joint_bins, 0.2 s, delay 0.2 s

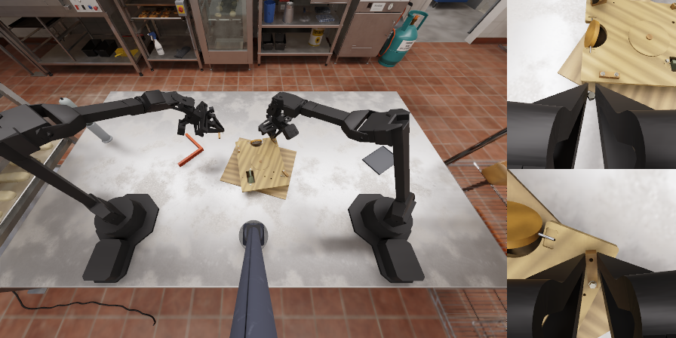R joints 47 38 66 0 76 13, 419 -89 813, 1 1 -100, 56 -83 0, 9. L joints 34 8 106 42 45 -72, 387 132 898, 9 -64 -77, -99 -15 2, 6. Head 0 60. Camera -93 0 1412, 50 0 -87, 0 -100 0

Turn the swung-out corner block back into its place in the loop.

129 129 126 128 129 118 0 128 128 128 128 128 128 0 128 128
